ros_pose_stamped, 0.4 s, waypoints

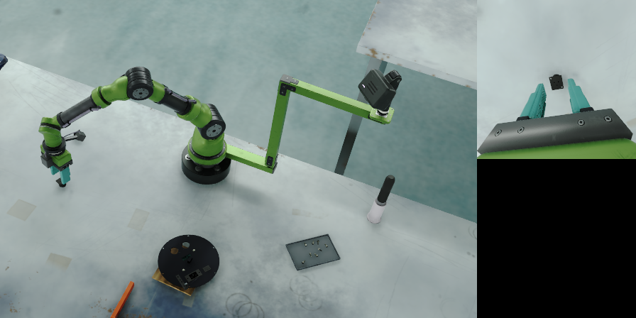R 283 -389 811, 0 1 -100, 34 94 1, 43. Camera 1297 494 2383, -64 -19 -75, -37 92 9
pose: {position: {x: 0.2828, y: -0.3895, z: 0.8112}, orientation: {x: 0.174, y: 0.985, z: 0.003, w: 0.001}}
gripper: {position: 0.0434}

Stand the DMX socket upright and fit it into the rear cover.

pose: {position: {x: 0.2827, y: -0.3895, z: 0.8052}, orientation: {x: 0.174, y: 0.985, z: 0.002, w: 0.002}}
